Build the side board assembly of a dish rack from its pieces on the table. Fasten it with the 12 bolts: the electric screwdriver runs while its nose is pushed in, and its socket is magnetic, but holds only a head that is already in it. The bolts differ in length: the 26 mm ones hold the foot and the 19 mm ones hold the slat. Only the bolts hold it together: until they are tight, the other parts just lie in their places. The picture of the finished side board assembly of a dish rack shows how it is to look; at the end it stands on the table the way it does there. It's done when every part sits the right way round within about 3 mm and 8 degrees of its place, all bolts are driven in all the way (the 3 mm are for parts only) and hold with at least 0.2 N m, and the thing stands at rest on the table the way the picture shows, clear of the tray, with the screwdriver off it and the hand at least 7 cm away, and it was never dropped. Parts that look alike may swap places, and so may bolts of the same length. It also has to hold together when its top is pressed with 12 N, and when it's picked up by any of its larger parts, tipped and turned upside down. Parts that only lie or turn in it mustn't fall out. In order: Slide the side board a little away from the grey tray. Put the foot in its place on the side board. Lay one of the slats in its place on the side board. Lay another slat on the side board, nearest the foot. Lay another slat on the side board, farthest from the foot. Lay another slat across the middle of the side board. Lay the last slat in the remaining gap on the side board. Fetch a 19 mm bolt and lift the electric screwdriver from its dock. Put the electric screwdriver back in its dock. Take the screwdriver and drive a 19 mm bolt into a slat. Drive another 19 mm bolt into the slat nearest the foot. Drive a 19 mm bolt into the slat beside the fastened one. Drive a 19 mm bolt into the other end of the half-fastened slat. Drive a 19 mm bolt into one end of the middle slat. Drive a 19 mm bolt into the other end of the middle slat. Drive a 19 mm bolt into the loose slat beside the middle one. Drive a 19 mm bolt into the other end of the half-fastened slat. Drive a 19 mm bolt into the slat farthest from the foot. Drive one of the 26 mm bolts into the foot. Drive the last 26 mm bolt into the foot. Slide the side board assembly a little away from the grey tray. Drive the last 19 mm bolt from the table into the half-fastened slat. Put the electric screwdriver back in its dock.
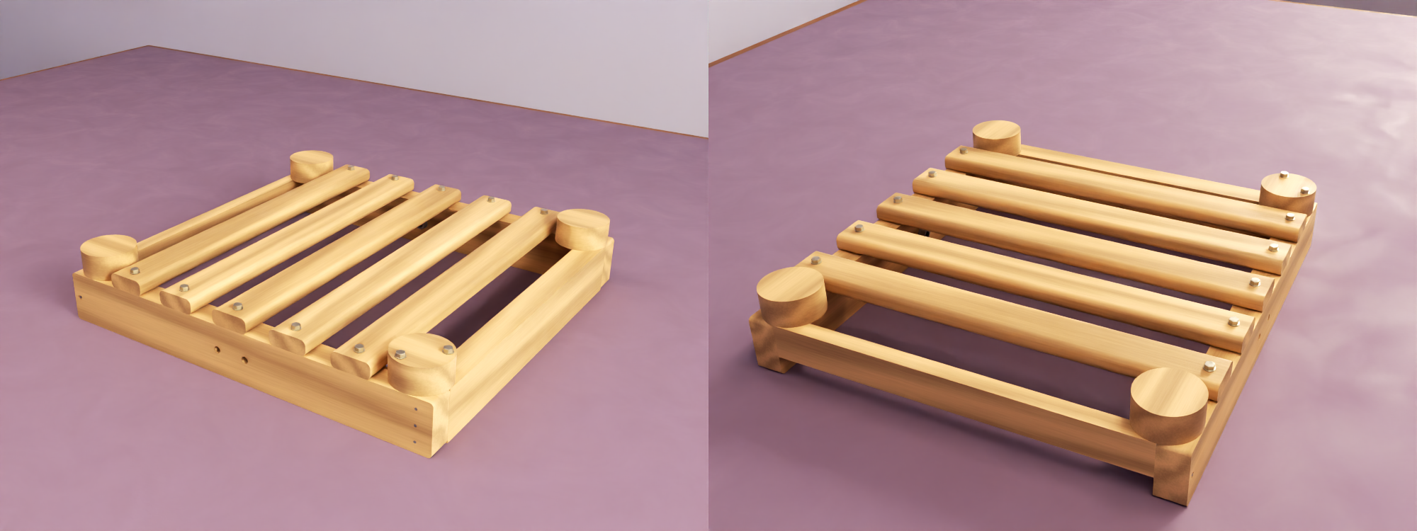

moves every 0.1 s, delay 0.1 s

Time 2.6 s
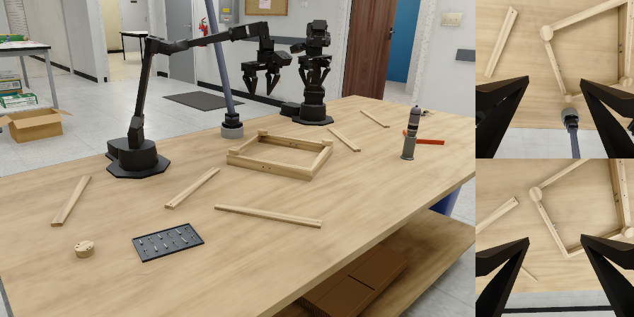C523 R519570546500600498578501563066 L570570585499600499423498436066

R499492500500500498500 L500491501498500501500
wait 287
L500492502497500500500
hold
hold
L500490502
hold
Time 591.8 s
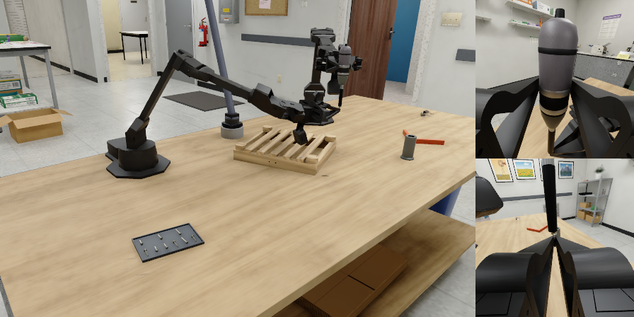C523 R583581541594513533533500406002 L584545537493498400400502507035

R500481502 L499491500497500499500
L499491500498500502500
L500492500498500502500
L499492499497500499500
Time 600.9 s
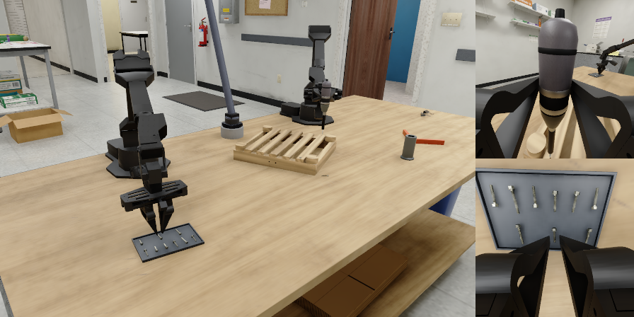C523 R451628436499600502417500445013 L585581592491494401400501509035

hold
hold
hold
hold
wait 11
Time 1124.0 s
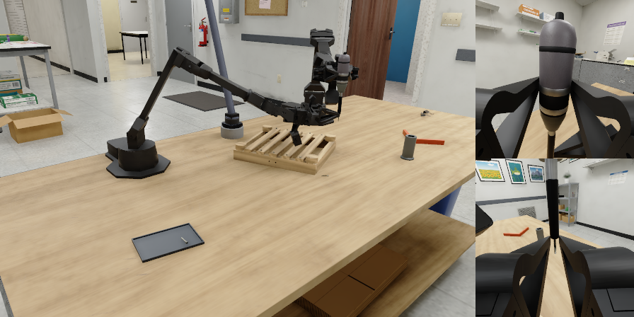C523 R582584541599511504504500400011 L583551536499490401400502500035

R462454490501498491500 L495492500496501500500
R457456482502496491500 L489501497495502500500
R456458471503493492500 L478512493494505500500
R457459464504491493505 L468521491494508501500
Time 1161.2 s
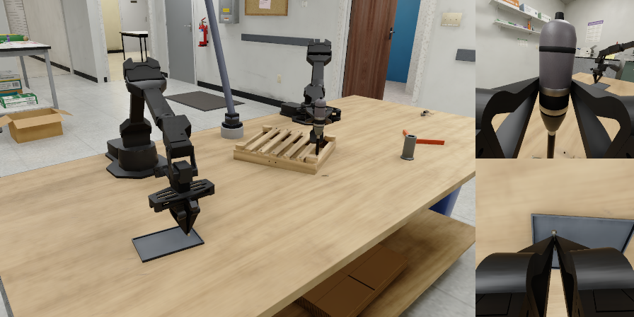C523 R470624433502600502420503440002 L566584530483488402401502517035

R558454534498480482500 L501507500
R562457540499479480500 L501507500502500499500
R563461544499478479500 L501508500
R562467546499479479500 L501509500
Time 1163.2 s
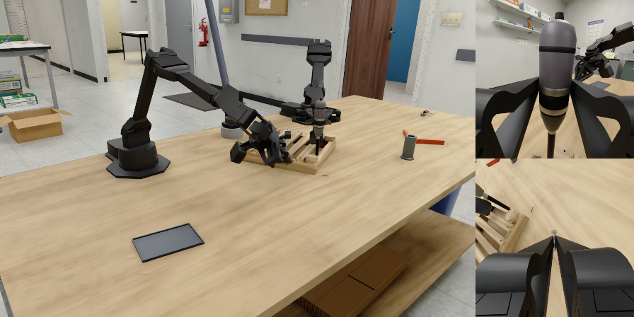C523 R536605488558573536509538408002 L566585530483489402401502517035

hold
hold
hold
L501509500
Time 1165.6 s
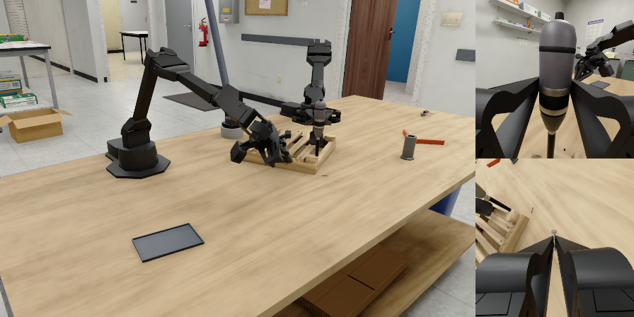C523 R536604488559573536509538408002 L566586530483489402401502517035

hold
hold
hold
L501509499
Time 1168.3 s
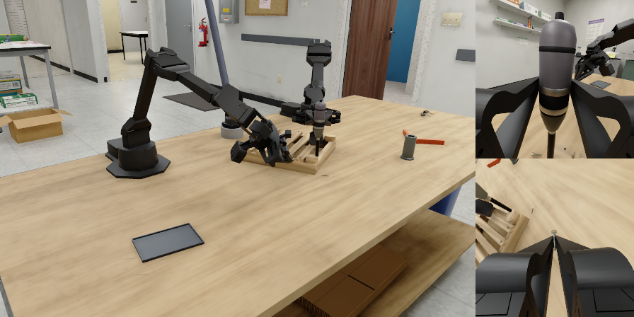C523 R537604488559573536509538408002 L566586529483489402401502517035

hold
hold
hold
hold
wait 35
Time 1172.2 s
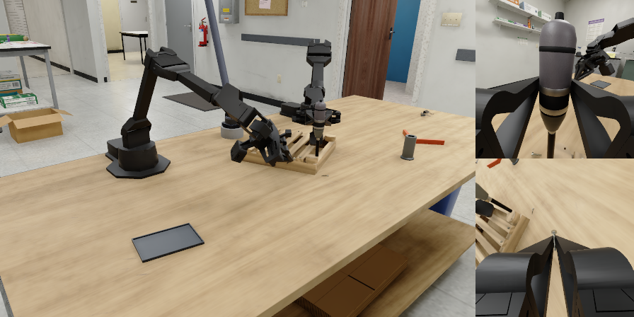C523 R537604488559573535509538408002 L566586529483489402401502517035

hold
hold
hold
hold
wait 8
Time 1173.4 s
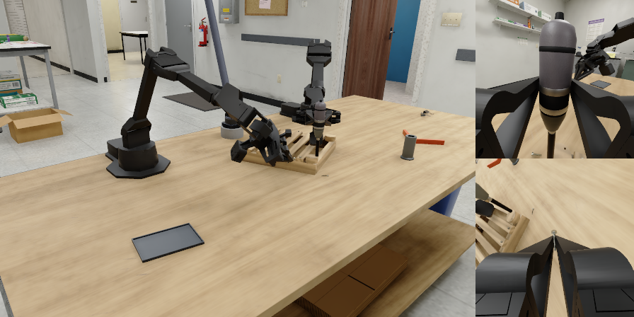C523 R537604488559572535509538408002 L566586529483489402401502517035

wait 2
L501506501
R503477500 L501495501499500501500
R504477500 L502487501497499502500
L505485501496499504500
L508486500497498507500
L513487499498498511500
L517489497500497515500
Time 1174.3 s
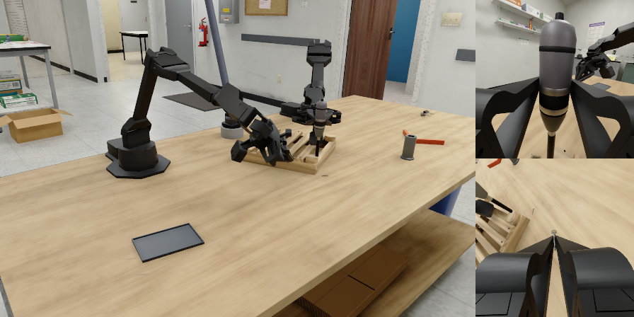C523 R537604488559572535509538408002 L568585529485487402401497515035

L521489496501498519500
L523490494501498521500
L524490494501499522500
L522485494500500521500
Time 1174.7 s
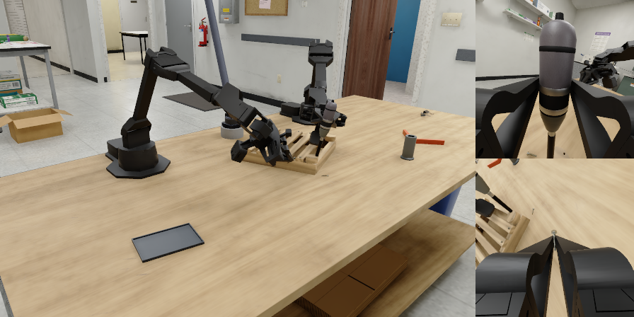C523 R537604488559572535509538408002 L574586528490488401404477513035

L520468496497500519500
R505479501497499495500 L516451498495500515500
R509487506499498495500 L511442501493500511500
R517492514500495493500 L507434505
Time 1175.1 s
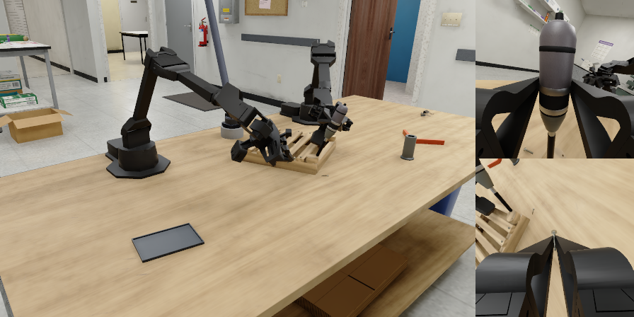C523 R537603488559572536510537408002 L580588527492491401409461511035

R529491526501491489500 L504429512489500504500
R540489538502487485500 L503431520489500501500
R549483548503484481500 L504440530490500500500
R554478554503482478500 L505446536491500499500
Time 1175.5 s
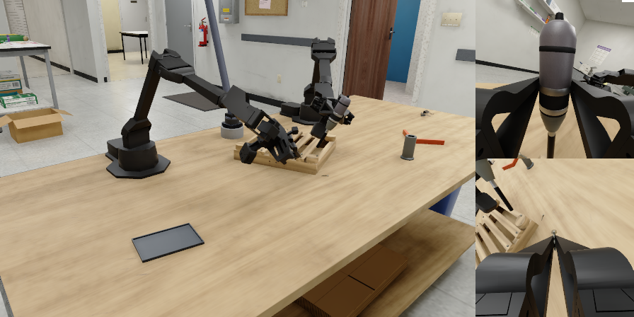C523 R547603498563564544526537411002 L580580531492489401410459512035

R555475559504481475500 L505448541491500498500
R554472561504481473500 L506446540491499496500
R552469562504482472500 L506438533491498494500
R550467561504482470500 L506427522491497491500
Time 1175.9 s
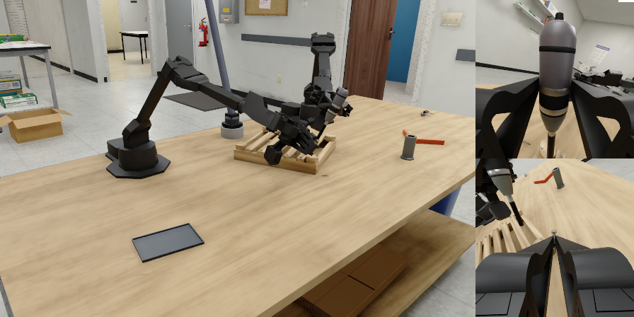C523 R563598515566546559552530420002 L581575541492488401408463512035

R547464560504483468500 L506415511491497489500
R543464557503484467500 L505406503492497487500
R536464551503487469500 L504396496491497487500
R529466542503490472500 L504390494490497486500
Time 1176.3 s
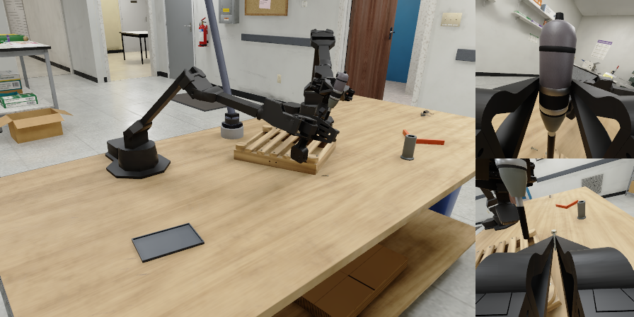C523 R577591532566522572572511431002 L582560541492489401403477510035

R520471531502493478500 L504390495489497486500
R512476520502495484500 L505397498489497487500
R506481511 L506413505489497488500
L506433512490498490500
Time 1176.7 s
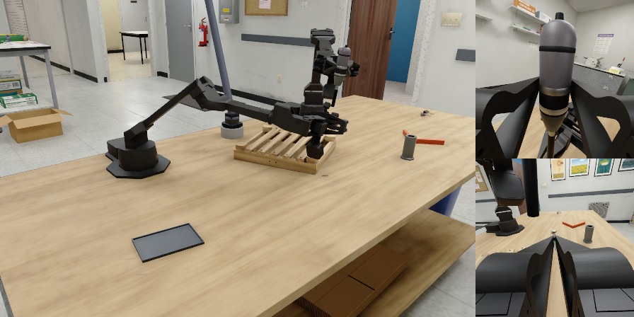C523 R583587540564510576577500436002 L582542536492488401401493509035

R501486503 L507459517490498493500
L506480517491499495500
L505501512494499497500
L503511506496499498500
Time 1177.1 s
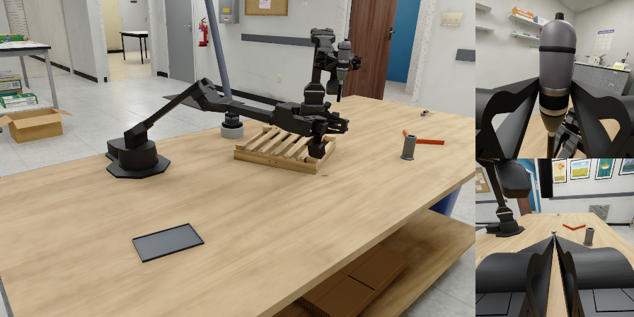C523 R583586540564509576577499436002 L583543537493487401400500507035

L502506503497499499500
L501502501
L501498501
hold
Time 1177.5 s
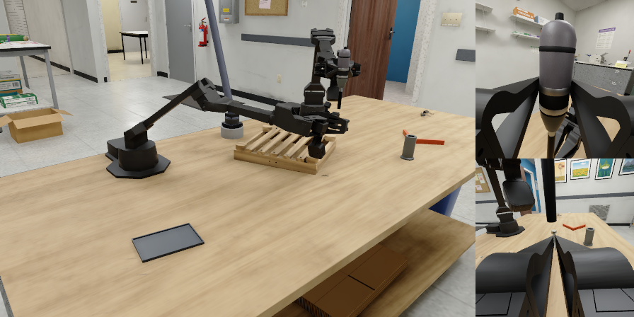C523 R583586540564509576577499436002 L583547537493487401400501507035

hold
hold
hold
hold
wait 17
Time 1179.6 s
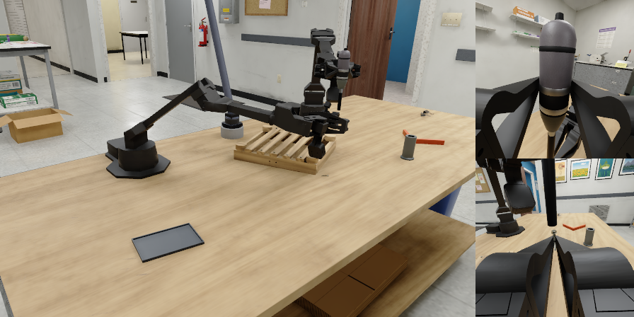C523 R583586540564509577577499436002 L583548537493487401400501506035

hold
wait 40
R499485502 L500489502497500500500
R499481502500500496500 L499493501498500499500
R499479502 L499496499499500499500
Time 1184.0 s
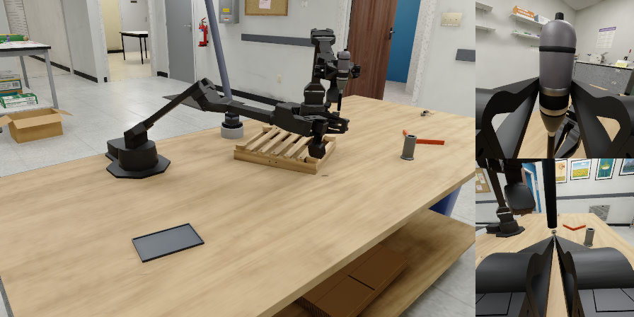C523 R583586540564509577577499436002 L583548537493488401400501506035

L499498498500501499500
L499496499499500498500
L499494499498500497500
L500493499497500499500
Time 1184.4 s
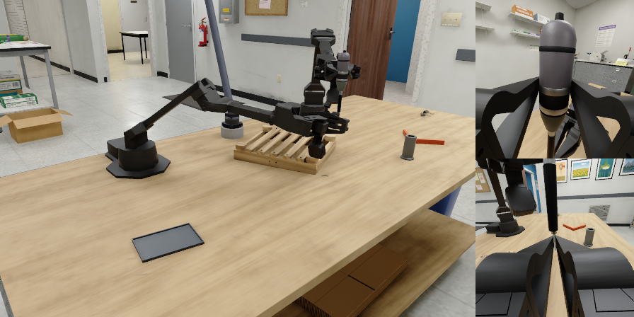C523 R583586541564509577577499436002 L583549537493488401400503507035

L500492500497500502500
hold
L500492500498500499500
L500490501497500499500
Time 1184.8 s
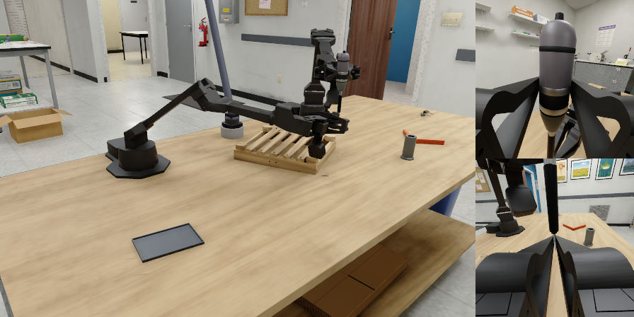C523 R583586540564509577577499436002 L583550537493488401400502507035

L500490501497500502500
R498471502500500495500
R497459503500500493500 L500492501498500501500
R496454503500500492500 L500492501498500500500
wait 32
R496454504500500492514
R496454504500500492510
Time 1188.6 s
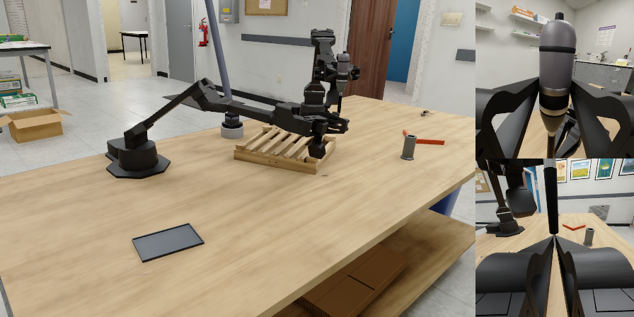C523 R583586540564509576577499436004 L583550536493488401400502507035

hold
hold
R496459503499500493496
R495459501 L501489502
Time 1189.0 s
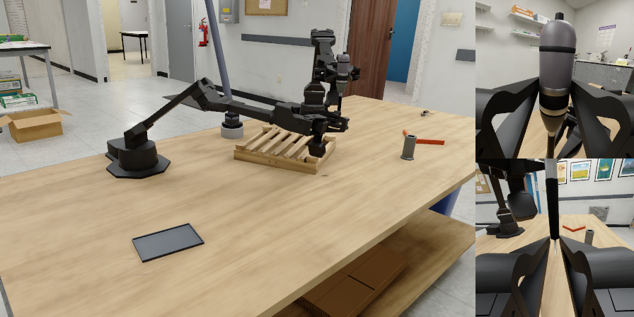C523 R583585540564508576577499436007 L583550536493488401400502507035

R492459498498500493505 L501487502497500500500
R487459493 L501485502496500500500
R481457485 L501484502
R475457479496500493500 L500484502
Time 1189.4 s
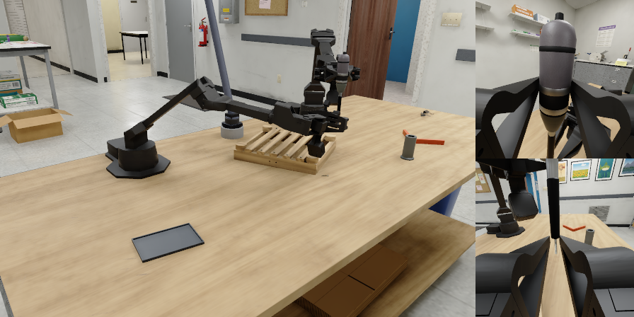C523 R581585539564509577577498436012 L583550536493488401400501507035

R471459477495500495500 L498485502
R468466481492501499500 L493488501495501500500
R467474490490502503500 L484494498495503501500
R466480495486502505500 L471505493494505501500
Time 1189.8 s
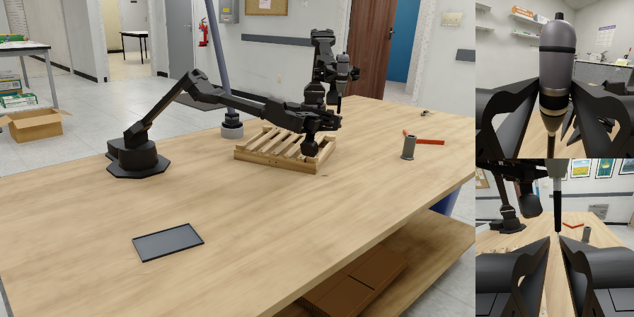C523 R573583533564515576577498436012 L582551536492487401400502507035

R465484497483503507500 L458516489494507502500
R460488496480504508500 L450522486493508502500
R455491493477504509500 L448524486493509502500
R448494489473505509500 L454523488493508502500
